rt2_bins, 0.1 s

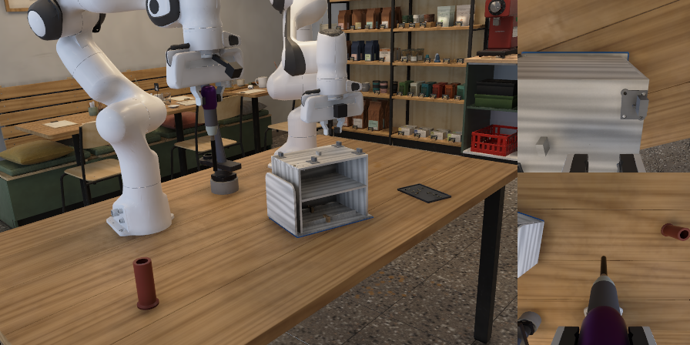R 419 -360 1176, 0 0 -100, 1 -100 0, 36. L 423 88 1015, 0 0 -100, 31 95 0, 23. Camera 1325 -1063 1343, -70 65 -30, 69 72 -6

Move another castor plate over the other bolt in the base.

0 128 128 128 128 128 128 170 133 111 131 128 128 128 190
